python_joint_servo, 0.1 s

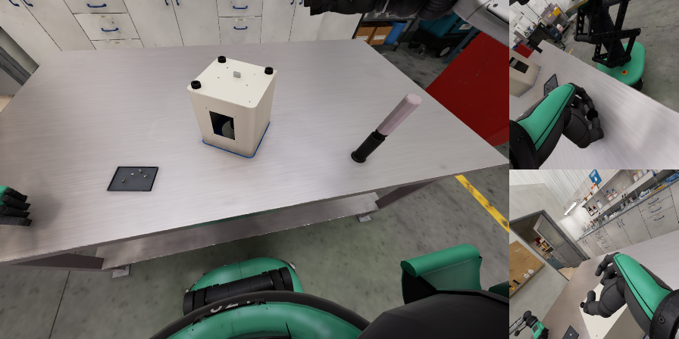R joints 99 78 -75 105 145 -32 25, 563 -184 360, 0 97 -26, 100 2 8, 20, tips 17 22 107, 17 71 108, 7 44 74, -10 40 66, -21 39 59. L joints 67 80 -71 71 121 -93 -124, 396 494 -4, 0 0 -100, 35 94 0, 9, tips 18 -29 106, 18 -62 108, 6 -45 66, -10 -42 58, -21 -41 53. Torso joints 174. Base. Camera 168 -18 441, 51 -15 -85, -22 -98 5
right.servo_j([1.721, 1.359, -1.314, 1.836, 2.531, -0.557, 0.431])
right.gripper.move(0.020)
right.move_thumb(0.017, 0.022, 0.107)
right.move_index(0.017, 0.071, 0.108)
right.move_middle(0.007, 0.044, 0.074)
right.move_ring(-0.010, 0.040, 0.066)
right.move_little(-0.021, 0.039, 0.059)
left.servo_j([1.169, 1.389, -1.233, 1.232, 2.107, -1.632, -2.163])
left.gripper.move(0.009)
left.move_thumb(0.018, -0.029, 0.106)
left.move_index(0.018, -0.062, 0.108)
left.move_middle(0.006, -0.045, 0.066)
left.move_ring(-0.010, -0.042, 0.058)
left.move_little(-0.021, -0.041, 0.053)
torso.move(0.174)
base.move(0.000, 0.000, 0.000)

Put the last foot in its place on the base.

right.servo_j([1.724, 1.361, -1.313, 1.839, 2.527, -0.558, 0.439])
left.servo_j([1.173, 1.397, -1.227, 1.245, 2.107, -1.637, -2.153])
left.gripper.move(0.006)
left.move_thumb(0.018, -0.031, 0.106)
left.move_index(0.019, -0.057, 0.105)
left.move_ring(-0.010, -0.041, 0.058)
